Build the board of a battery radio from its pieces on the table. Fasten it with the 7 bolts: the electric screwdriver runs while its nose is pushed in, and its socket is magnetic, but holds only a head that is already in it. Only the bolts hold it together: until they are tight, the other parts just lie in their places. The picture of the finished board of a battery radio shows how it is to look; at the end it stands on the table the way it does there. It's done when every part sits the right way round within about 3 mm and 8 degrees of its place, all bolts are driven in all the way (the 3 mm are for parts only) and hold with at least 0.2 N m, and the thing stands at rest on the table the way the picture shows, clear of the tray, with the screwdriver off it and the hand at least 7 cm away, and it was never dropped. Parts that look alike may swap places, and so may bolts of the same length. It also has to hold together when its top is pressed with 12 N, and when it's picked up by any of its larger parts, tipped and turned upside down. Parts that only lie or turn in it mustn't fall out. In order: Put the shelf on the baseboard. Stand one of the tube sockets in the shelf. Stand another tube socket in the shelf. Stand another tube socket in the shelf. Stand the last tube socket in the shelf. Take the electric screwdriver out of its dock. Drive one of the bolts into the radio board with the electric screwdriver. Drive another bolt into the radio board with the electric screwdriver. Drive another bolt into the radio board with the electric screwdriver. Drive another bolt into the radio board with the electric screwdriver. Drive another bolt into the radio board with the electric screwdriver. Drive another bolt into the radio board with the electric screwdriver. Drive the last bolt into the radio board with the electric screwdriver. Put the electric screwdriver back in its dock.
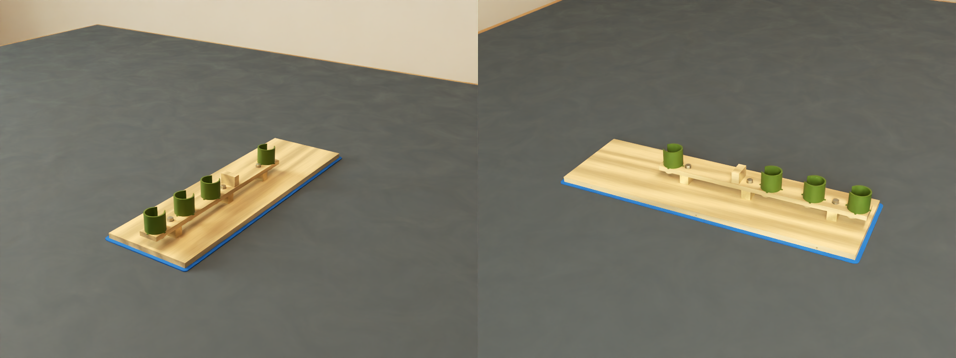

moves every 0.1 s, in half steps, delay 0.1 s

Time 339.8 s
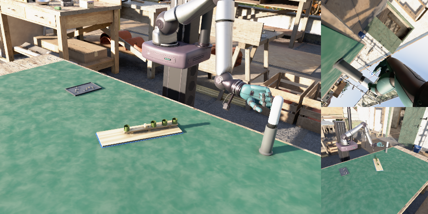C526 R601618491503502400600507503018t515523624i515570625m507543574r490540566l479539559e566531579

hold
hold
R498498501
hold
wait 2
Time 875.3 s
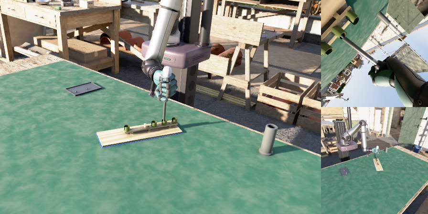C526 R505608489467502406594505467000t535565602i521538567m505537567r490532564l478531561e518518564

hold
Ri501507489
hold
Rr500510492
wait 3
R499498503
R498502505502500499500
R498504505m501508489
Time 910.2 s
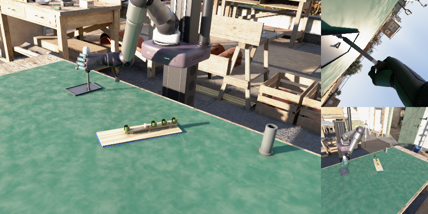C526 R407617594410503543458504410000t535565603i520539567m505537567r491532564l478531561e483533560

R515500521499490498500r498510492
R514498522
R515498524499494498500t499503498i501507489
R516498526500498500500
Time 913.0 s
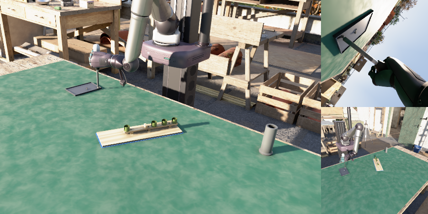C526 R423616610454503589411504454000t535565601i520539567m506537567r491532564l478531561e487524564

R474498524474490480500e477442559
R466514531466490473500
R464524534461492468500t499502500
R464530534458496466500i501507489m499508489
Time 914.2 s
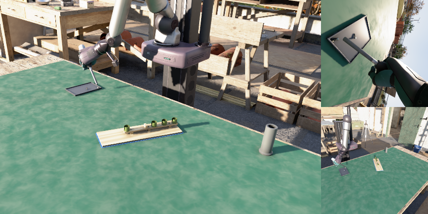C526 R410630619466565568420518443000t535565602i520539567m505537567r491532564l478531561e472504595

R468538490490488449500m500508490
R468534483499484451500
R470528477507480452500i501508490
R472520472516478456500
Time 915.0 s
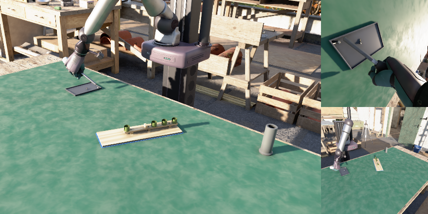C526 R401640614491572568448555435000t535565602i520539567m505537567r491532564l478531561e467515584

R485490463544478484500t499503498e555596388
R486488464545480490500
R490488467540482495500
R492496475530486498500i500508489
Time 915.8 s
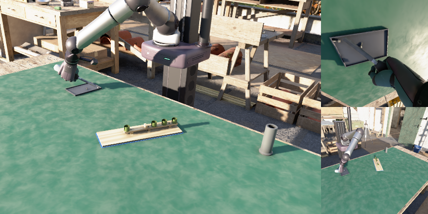C526 R397639605484545588467581452000t535565602i520539567m505537567r491532564l478531561e479537559

Rr498510492l501509488
R500498500498500501500i501507489
Rm500508490
Rt499502498
hold
Rr499510492
hold
Ri502508490
Rm499508490
Rt499502499
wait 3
Rt499502500
Ri501508490r500510492
hold
Rm500508490
hold
Rt499503498
Rr499510492
hold
hold
Rt499503498
hold
Ri500507489
Rm501508490
hold
hold
Rt499503497r498510492
hold
Rm500508490
Ri501508490
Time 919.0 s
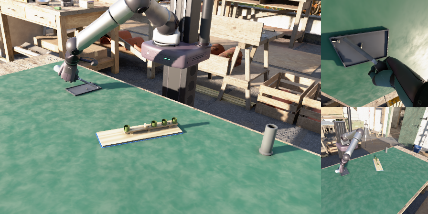C526 R397639605484544588466581453000t535566601i520539567m505537567r491532563l478531561e480538559

hold
Rt499502499
Rr499510492
Rm499508490
hold
Rt500502499
R503496505495500503500i502507489
R505494509487502509500t500502500
R507490514476502515500
R509486518469504523500t499502499
R510482520465504527500m500508490r500510492
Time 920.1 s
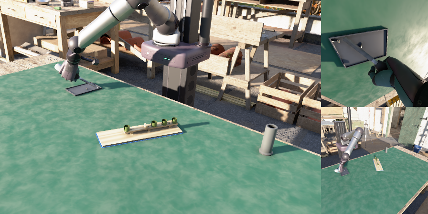C526 R398639606482549585462576448000t536565603i521539567m505537567r491532563l478531561e479535561

R515478519465504532500
R518474522466506535500
R523472522468506539500i501508490
R526470520472506542500
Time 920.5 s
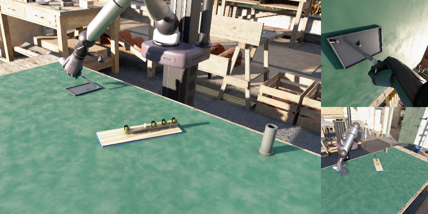C526 R399636609475560576449559437000t535565602i521539567m505537567r491532563l478531561e478522570

R530466518477506543500
R531462513484504547500t498502498r499510492
R532460510491504548500i500508490
R534458505498502548500m501508490l501509489
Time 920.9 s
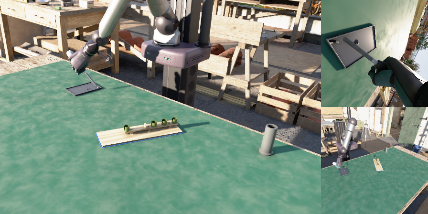C526 R403631611463561570436538433000t535565602i520539567m505537567r491532563l478531561e479511580

R537454501503502550500
R538454496510500549500
R539454493516500548500
R539458489519502546500r498510492
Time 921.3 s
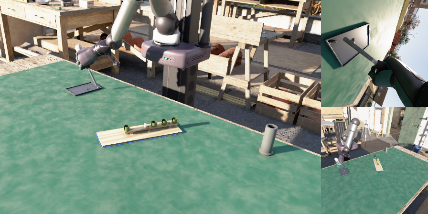C526 R408624611449548571428521434000t534565601i520539567m506537567r491532564l478531561e487512575

R540460486523504544500m500508490
R542462485526506543500
R544464484528510542500i501507490l500508488
R544468484526516538500t500502500
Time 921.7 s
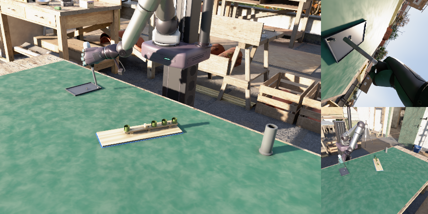C526 R414618609441526576423511437000t534565601i520539567m506537567r490532563l478531561e500521563

R542476485524520533500
R535486489519520524500
R525498496515516515500m499508490
R515506499r499510492
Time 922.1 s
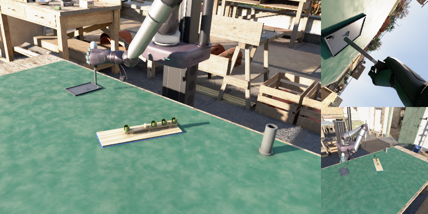C526 R420613606446506584416505445000t535565602i520539567m506537567r490532563l478531560e512530556

R507506501505506504500t499502498i502507489
hold
hold
Rl501509489
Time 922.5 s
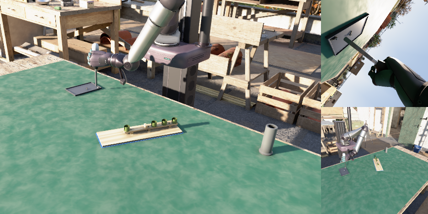C526 R422614606448502586414504448000t535565602i521539567m505537567r491532563l478531560e513533554

hold
hold
Ri501507489m500508490
Rr499511492
hold
hold
Ri500507489
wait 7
Ri501507489
hold
hold
hold
hold
Rt498502499
Rm500508490
hold
hold
hold
hold
hold
R502500508496500497500
R505506518496500493500l500509489
R505510522t499502498
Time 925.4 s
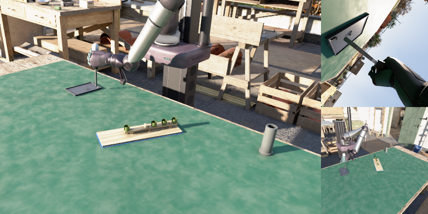C526 R422614606449502586414504449000t534565602i520539567m505537567r491532563l478531561e513534554

R503512519497500495500
R501512511
R500510504
Ri502507489
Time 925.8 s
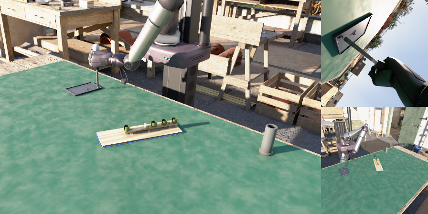C526 R422616609449504586415506448000t534566601i520539567m505537567r491532563l478531561e512534554

R499506503t500502499
R500502504497508499500
R502500508497520499500t499502500
R506500511499532498500
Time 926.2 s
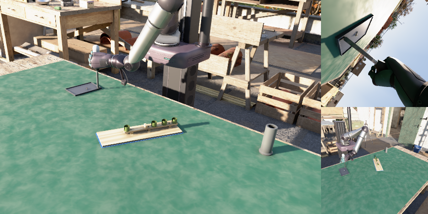C526 R422617609449504586414506449000t535565601i521539567m505537567r491532563l478531561e511535554

R508500512500542500500i501507489
R510500511500544500500
R510500511499546498500
R512500510499546498500
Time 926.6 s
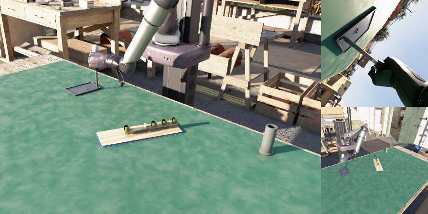C526 R424617610466504594406506466000t535565602i521539567m505537567r491532563l478531561e506532555

R514500509499548498500t499502498
R517500507500548500500i500507489
R520500503500548500500e457506504
R521500502500540500500
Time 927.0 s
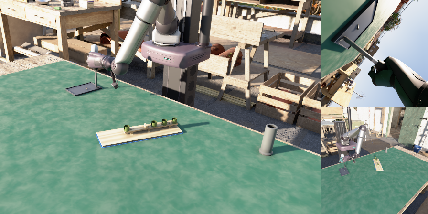C526 R427617612490505599401506489000t535565602i520539567m505537567r491532563l478531561e498530557

R519500502
R517500502
R513500503t499500500
R511500503
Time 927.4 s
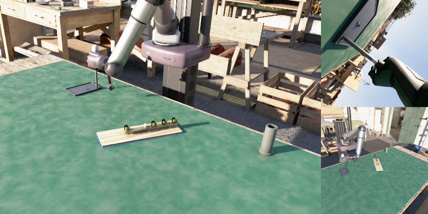C526 R431617612507505600400506506000t535565602i520539567m505537567r491532564l478531561e495531557

R508498503m500508489
hold
Rt500501500i501507489
R501494502
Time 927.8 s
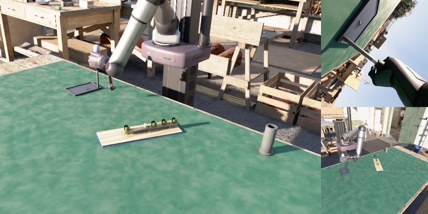C526 R432617612507505600400506507000t535565602i520539567m505537567r491532564l478531561e495531558

R501492502
R502486504
R498480505497496499500
R492478506495488498500
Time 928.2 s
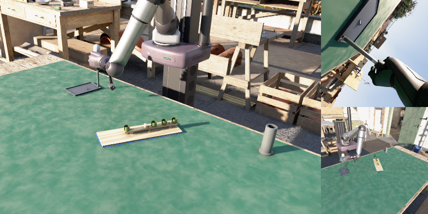C526 R432616612507504600400506507000t535565603i520539567m506537567r491532563l478531561e496530558

R482484509489478497500
R475492513486468494500
R468500517479462490500r499510492
R464506521475460486500
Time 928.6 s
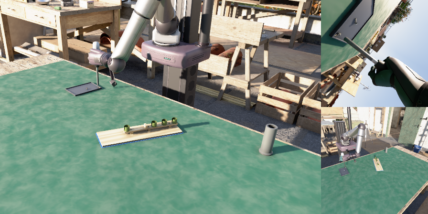C526 R430614613498508600400508498000t535565603i520539567m506537567r491532563l478531561e498525560

R462512522471460483500
R461518525466464482500e504464529
R462524526462468479500
R465528527460474475500
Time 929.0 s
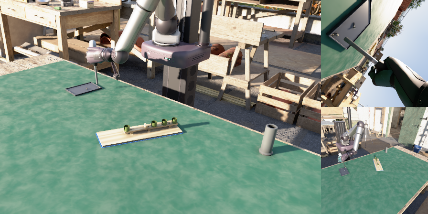C526 R423616615479521595404513476000t535565603i520539567m506537567r491532563l478531561e499519564

R465532527459480474500m500508490
R466536526458484472500
R468538525458488470500
R471540522458490467500
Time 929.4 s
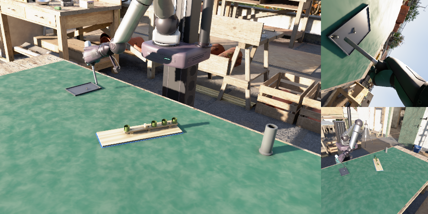C526 R417622619472543586410519461000t535565603i520539567m506537567r491532563l478531561e495515569

R472542519461490464500
R471544513465488462500
R467542506470488459500
R465540498475486456500
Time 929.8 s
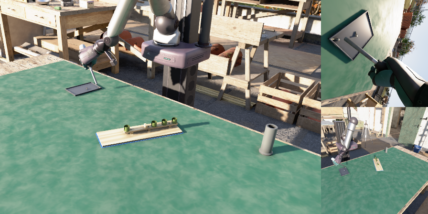C526 R412630621477564574416526452000t535565603i520539567m506537567r491532563l478531561e482508581

R464536492483484455500l501509489
R463532485490480455500
R465528480499478455500
R467524472508474458500
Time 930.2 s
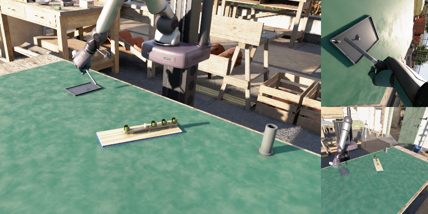C526 R407637620488575565428539442000t535565603i520539567m506537567r491532563l478531561e470508591

R472516467516474460500
R474508464523472466500
R476502463530472471500
R478496462535474477500e531580403
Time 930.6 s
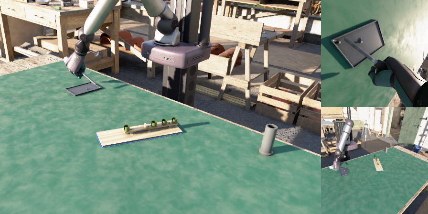C526 R402640616495572569447557437000t535565603i520539567m506537567r491532563l478531561e467515583

R480492461539474484500i502507490
R483488462540476491500
R485486463538476496500
R488492468533480499500
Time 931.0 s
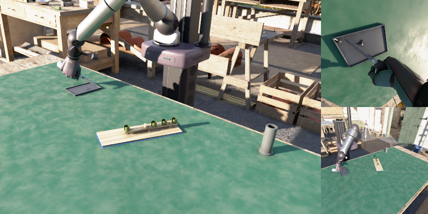C526 R399639610492558581463574444000t535565603i521539567m506537567r491532563l478531561e472527569

R493502477522486500500i501507490
R497508486
hold
Rl500508488
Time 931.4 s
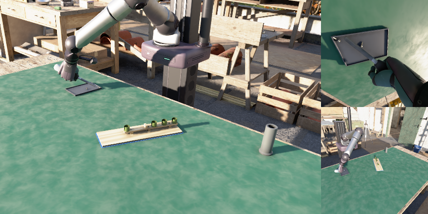C526 R397639606485546588468582452000t535565602i521539567m506537567r491532563l478531561e478536561

R501500502500500500500i500507490
hold
hold
hold
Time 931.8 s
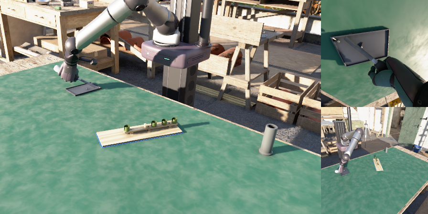C526 R397639606485545588468582453000t535565603i520539567m506537567r491532563l478531561e478537561

hold
hold
hold
Rm499508490
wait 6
Rm500508490
Rr498510492l501509488
hold
Ri501507490
hold
hold
hold
hold
hold
Rm500508490
Rr499511493
hold
hold
hold
hold
Rr499510492
hold
R501498502498498501500
R499500503492494502500
R497504504486488503500
R497508506481486503500
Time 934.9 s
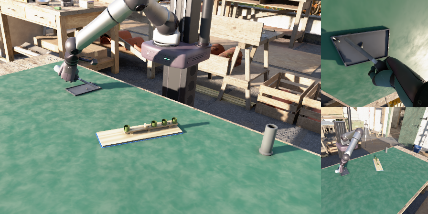C526 R397639606484545588468582452000t535565603i520539567m505537567r491532564l478531561e478536561

R497508508479484504500m501508490
R497510508478482505500
R499508507478480505500
R499510503471480506500
